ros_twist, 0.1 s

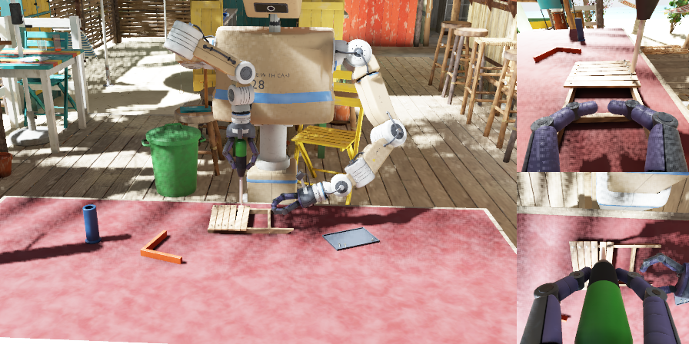R 257 -97 175, 3 -1 -100, 0 100 -1, 28, tips 0 -22 145, 0 23 146. L 322 6 54, 4 -94 -35, -100 -5 0, 12, tips 0 14 130, 0 -14 130. Base. Camera 1936 49 828, -93 -5 -37, -5 100 0

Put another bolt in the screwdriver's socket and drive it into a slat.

right_twist: {linear: {x: 0.003, y: -0.001, z: -0.011}, angular: {x: 0.00, y: 0.00, z: 0.00}}
right_gripper: {position: 0.013}
right_thumb: {thumb_x: 0.000, thumb_y: 0.000, thumb_z: 0.000}
right_index: {index_x: 0.000, index_y: 0.000, index_z: 0.000}
left_twist: {linear: {x: 0.000, y: 0.000, z: 0.000}, angular: {x: 0.00, y: 0.00, z: 0.00}}
left_gripper: {position: 0.012}
left_thumb: {thumb_x: 0.000, thumb_y: 0.000, thumb_z: 0.000}
left_index: {index_x: 0.000, index_y: 0.000, index_z: 0.000}
cmd_vel: {linear: {x: 0.000, y: 0.000}, angular: {z: 0.00}}
